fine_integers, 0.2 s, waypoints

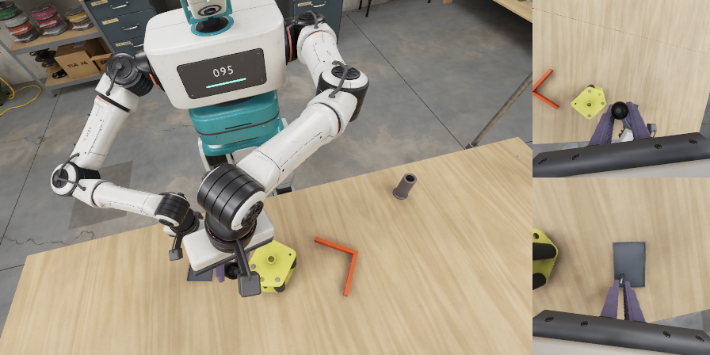R 401 -181 40, -1 0 -100, -38 -93 0, 11. L 565 -68 296, 3 -24 -97, 28 -93 24, 30. Base. Camera 712 31 799, -56 2 -83, 19 98 -11
40087,-18054,4045,-30808,6079,176,1118,56517,-6792,29593,28682,4219,-28,2950,0,0,0

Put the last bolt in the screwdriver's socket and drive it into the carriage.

40002,-18112,2845,-30803,6067,131,1118,56486,-6751,29671,28673,4218,-29,1941,11,10,5
